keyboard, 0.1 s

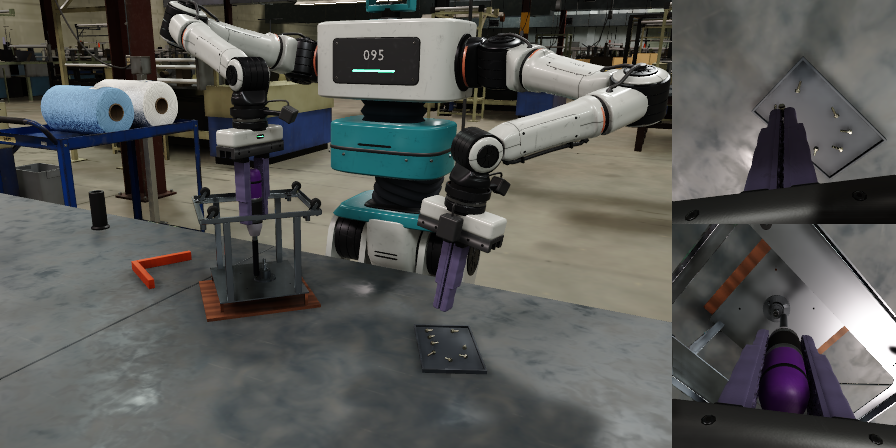R -155 294 1045, 0 100 0, -59 0 -81, 33. L 179 395 874, -13 99 7, 74 14 -66, 2. Base. Camera 459, 0 29 96, 100 0 0

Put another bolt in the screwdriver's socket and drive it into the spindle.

R> a1 w1 x10 L> a10 r12 w15 i6 q7 j3 x2
